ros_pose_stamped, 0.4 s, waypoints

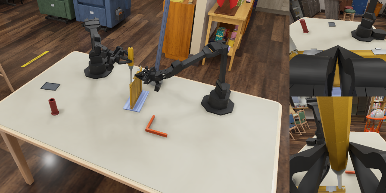R 338 -17 1120, -15 97 -20, 99 16 2, 32. L 270 -21 973, 6 -95 -31, -100 -6 0, 0. Camera 1441 582 1843, -71 -33 -62, -43 90 0
right_pose: {position: {x: 0.3384, y: -0.0174, z: 1.1195}, orientation: {x: -0.496, y: -0.594, z: -0.416, w: 0.477}}
right_gripper: {position: 0.0323}
left_pose: {position: {x: 0.2702, y: -0.0215, z: 0.9727}, orientation: {x: 0.588, y: -0.555, z: 0.429, w: 0.403}}
left_gripper: {position: 0.0000}

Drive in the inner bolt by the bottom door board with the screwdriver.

right_pose: {position: {x: 0.3360, y: -0.0179, z: 1.1180}, orientation: {x: -0.493, y: -0.599, z: -0.412, w: 0.478}}
right_gripper: {position: 0.0279}
left_pose: {position: {x: 0.2703, y: -0.0212, z: 0.9730}, orientation: {x: 0.588, y: -0.555, z: 0.429, w: 0.403}}
